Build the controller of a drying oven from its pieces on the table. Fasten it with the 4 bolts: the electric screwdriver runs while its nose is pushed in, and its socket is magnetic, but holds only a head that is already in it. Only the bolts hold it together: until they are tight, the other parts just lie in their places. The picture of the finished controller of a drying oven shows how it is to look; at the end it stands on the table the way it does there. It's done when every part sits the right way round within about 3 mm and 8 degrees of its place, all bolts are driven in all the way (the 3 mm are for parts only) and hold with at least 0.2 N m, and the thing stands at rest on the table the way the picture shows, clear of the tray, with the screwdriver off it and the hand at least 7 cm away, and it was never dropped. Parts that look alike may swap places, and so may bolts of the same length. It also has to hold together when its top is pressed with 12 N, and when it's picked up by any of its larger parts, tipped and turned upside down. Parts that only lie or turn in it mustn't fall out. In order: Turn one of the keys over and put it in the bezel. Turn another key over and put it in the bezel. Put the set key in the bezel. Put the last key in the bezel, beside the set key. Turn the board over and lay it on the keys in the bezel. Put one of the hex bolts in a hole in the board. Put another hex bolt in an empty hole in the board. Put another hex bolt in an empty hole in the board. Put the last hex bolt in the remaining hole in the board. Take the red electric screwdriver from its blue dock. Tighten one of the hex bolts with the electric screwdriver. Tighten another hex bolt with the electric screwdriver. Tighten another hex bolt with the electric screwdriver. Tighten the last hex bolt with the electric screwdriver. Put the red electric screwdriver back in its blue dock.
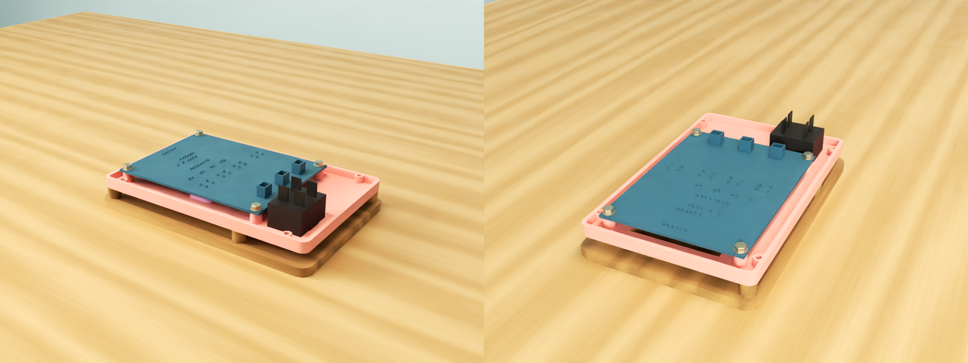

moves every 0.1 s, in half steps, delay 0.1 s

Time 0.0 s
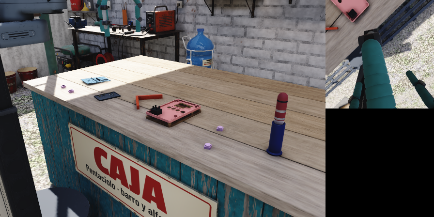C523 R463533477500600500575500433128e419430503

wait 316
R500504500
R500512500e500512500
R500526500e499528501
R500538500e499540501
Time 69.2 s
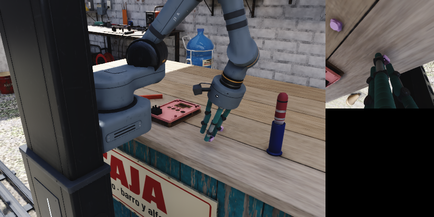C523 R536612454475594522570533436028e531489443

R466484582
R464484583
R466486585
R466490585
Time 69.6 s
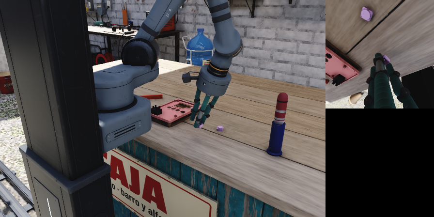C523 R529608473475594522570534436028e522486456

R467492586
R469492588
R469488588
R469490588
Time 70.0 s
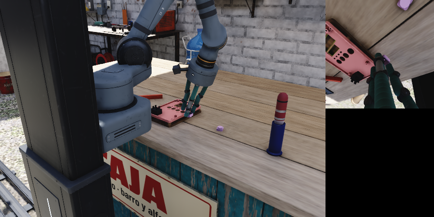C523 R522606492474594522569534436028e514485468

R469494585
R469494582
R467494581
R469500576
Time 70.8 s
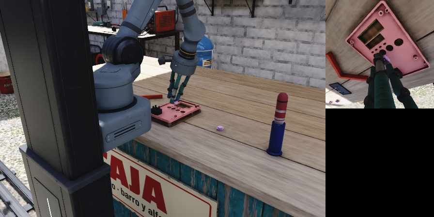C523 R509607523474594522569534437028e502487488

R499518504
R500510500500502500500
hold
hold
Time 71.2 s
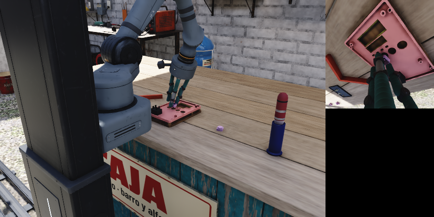C523 R508611524474594523569534436028e504489490

hold
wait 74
R500504503
R500508503
R499512501499500501500
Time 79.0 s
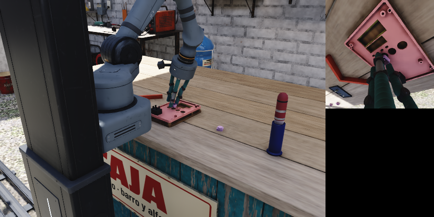C523 R508611524475594523569534436028e504490490

R499512501
R500510500
R500508500
R499508499
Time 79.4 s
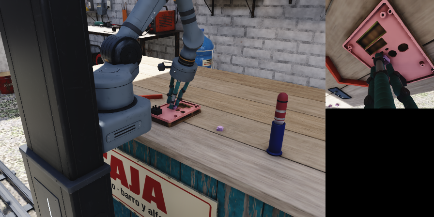C523 R508613524474594522569534436028e505491492

R500506500500500500514
R500502500500500500508
hold
hold
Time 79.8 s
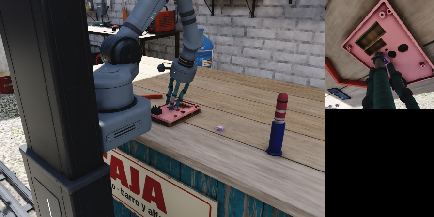C523 R508614524474594522569534436035e506492492

hold
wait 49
R500498500
R500492500
R506484494500498500507
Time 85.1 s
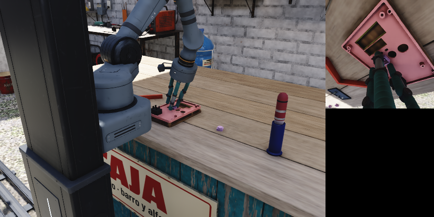C523 R508614524474594522569534436036e506492492

R514476486499496496500
R527474473499494493500
R541482456496490490500
R557492444493486487500
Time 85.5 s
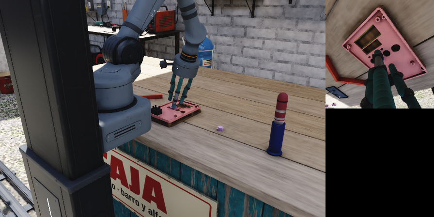C523 R513609519477595521572531438043e504488488

R567498434492484486500
R569502431490482484500
R572504431490482484500
R572504434490482484500
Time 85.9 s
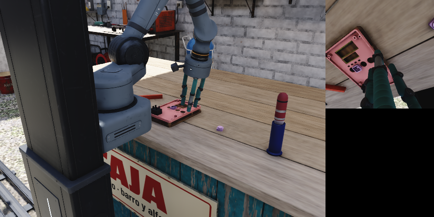C523 R527608505485598513582519446043e508486482

R577502432489482486500
R572502434489482486500
R564510439489484486500e518510484
R551516449490486487500
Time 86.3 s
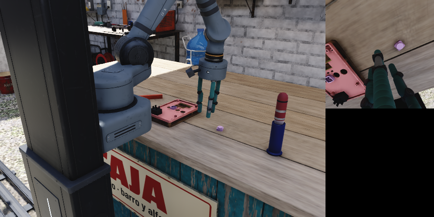C523 R541609492493600506589508456043e514486476

R535520465492490491500
R524522479494494494500
R511520489
R501514496
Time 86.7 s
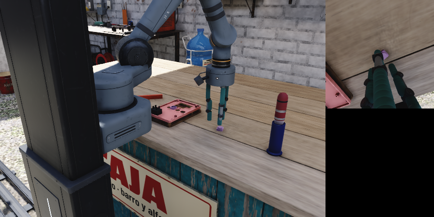C523 R550613484499600500593501463043e519489475

hold
hold
hold
hold
hold
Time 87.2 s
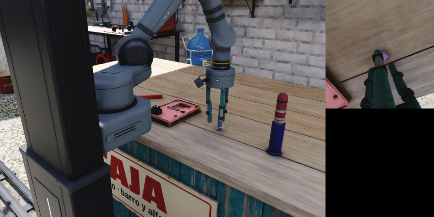C523 R550615483500600500593500463043e520490475

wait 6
R500502500
R500506500
R500512500
R501518499
R503520500
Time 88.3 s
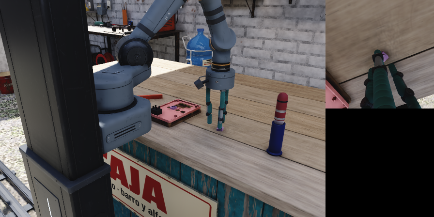C523 R550616483500600500593500463043e521491475

R501520501
R499516501
R500510500
R500506500
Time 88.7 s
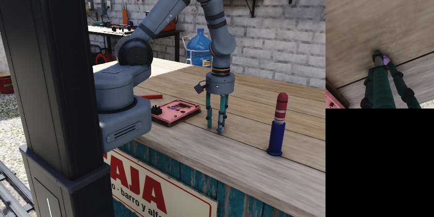C523 R550620484500600500593500463043e524494476

hold
hold
R500500500500500500478
hold
hold
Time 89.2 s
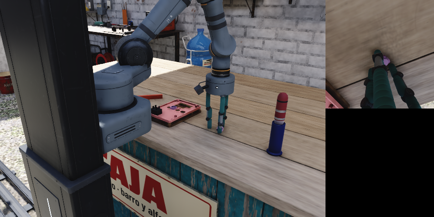C523 R550621484500600500593500463042e524494476

hold
hold
hold
hold
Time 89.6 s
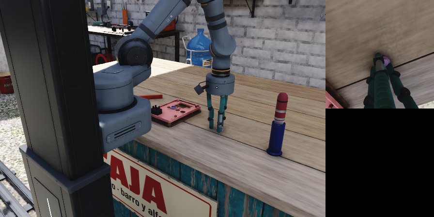C523 R550621484500600500593500463028e525494476

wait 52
R500496500
R500490500501500501500
R497486500503500508500
R493484501506500517500
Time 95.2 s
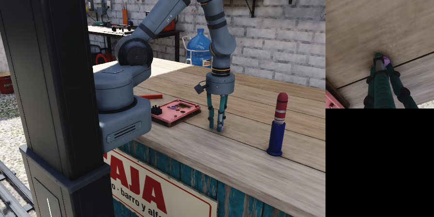C523 R550620484500600500593500463028e524494476

R492484503508498528500
R489486506513496541500
R487490507517496548500
R487494507518498550500
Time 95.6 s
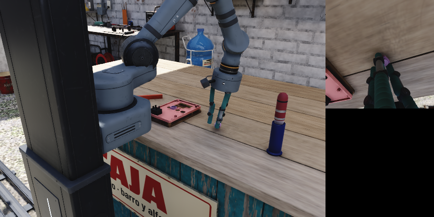C523 R548617484484599504592516464028e531495472

R486496506520498551500
R484496504520498551500
R484496504520498551500
R486498506520498551500
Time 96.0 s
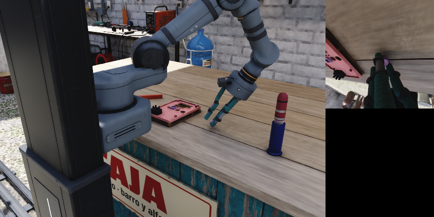C523 R545615485445582516577557472028e550508466

R486498506520498551500
R484498504518498550500
R483504503517500542500
R484510501514500534500
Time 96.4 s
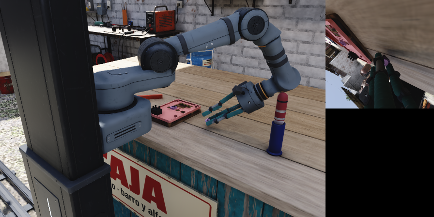C523 R542614487421557523554582482028e565529461

R490512501508500523500
R493514501504500513500
R496512501503500506500
R497510500501502501515
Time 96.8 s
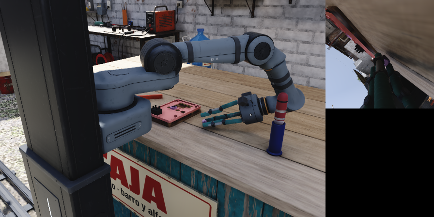C523 R539616487410535526533594490028e569545459

R500506500500502500511
hold
hold
hold
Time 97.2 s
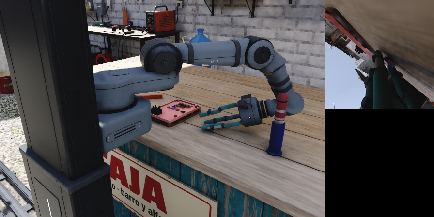C523 R539618487410534527532594490039e569547458

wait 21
R500498500500500500503
R500494500
R500488500
R500482500497500494500
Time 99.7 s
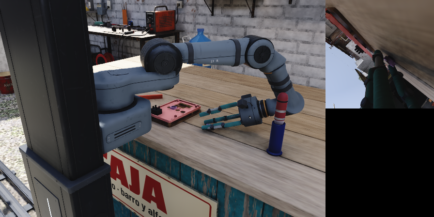C523 R539617487410534527533594490042e569546458

R501476499497500489500
R501474499494500480500
R503478500492498472500
R503482500489498466500
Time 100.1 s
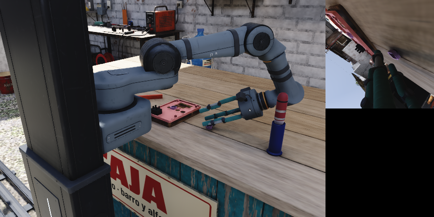C523 R539613487413540527538592488042e568535459

R503486500487500462500
R504488499487500459500
R504488499487498459500
R504488501487498459500
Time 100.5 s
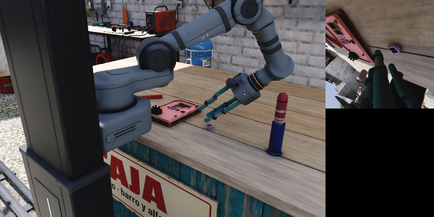C523 R540609487430568522565574480042e557513463

R503488500486498460500
R503494500487498462500
R501500499489498466500
R501510499490500473500
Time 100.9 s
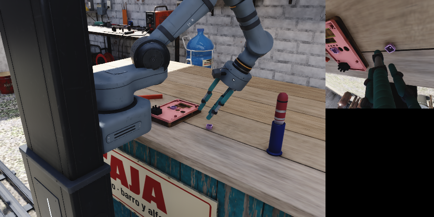C523 R541607487450585515582552475042e540496467

R500520500493500482500
R500522500496498490500
R501518499
R501510499500500500500
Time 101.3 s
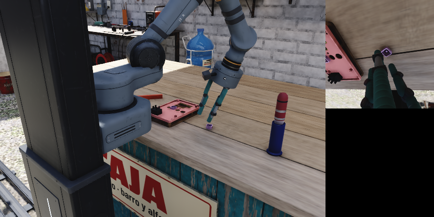C523 R541611487467594510590534473042e532493470

hold
hold
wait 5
R500502500
hold
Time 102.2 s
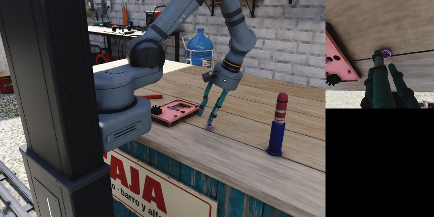C523 R541612487467594510590534473042e533493470

hold
R500504500
R499508501500498500500
R500514500500496500500
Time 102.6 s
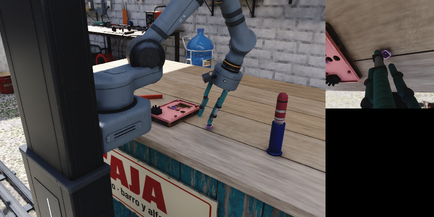C523 R541612487467594510590534473042e534494470

R500518500
R500520500500498500500
R500518500e501514507
R500512500
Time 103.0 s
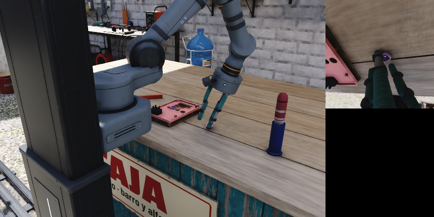C523 R541616487467594509590534475042e536496471

R500508500
hold
hold
R500500500500500500478
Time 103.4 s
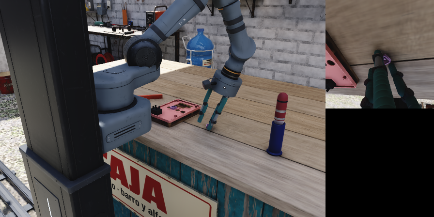C523 R541618487467594509590534475042e536498472

hold
hold
hold
hold
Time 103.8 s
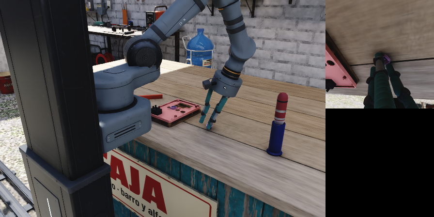C523 R541618487467594509590534475029e536498472

hold
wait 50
R500498500
R500492500
R497484503
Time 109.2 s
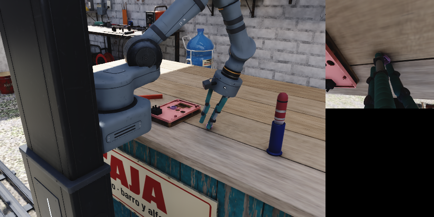C523 R541618487467594509590534475028e536498472

R486474511500504500500
R474468525499508499500
R457468542499514499500
R446472556500518500500
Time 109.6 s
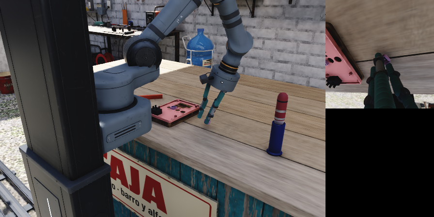C523 R539614488467594510590534473028e531494473

R439478566500522500500
R436484569501524501500
R433486572501526501500
R432484576501526501500
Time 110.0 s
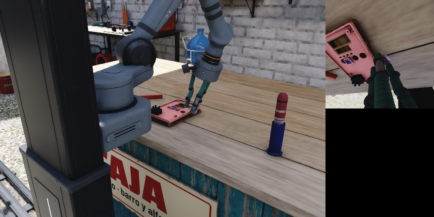C523 R526608503470594514585533458028e518489479

R435484579501524501500
R435488579501524501500
R443496568503522500500
R453504552503518500500
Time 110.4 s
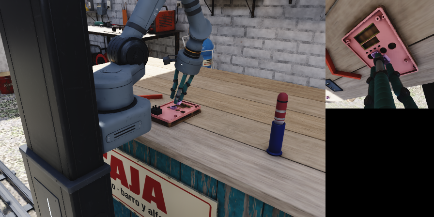C523 R511605520473594520575533443028e504486486

R470514532501512501500
R487524516
R497522506501502501500
R500516500
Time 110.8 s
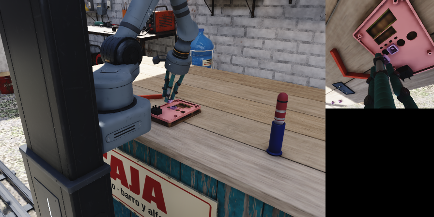C523 R504608528475594523569534436028e499488492

hold
R499502499
hold
hold
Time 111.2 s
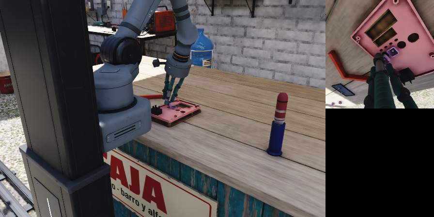C523 R504610528475594523569534436028e500489492

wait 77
R500504500
R500508500500498500500
R500510500
R500512500
R500512500
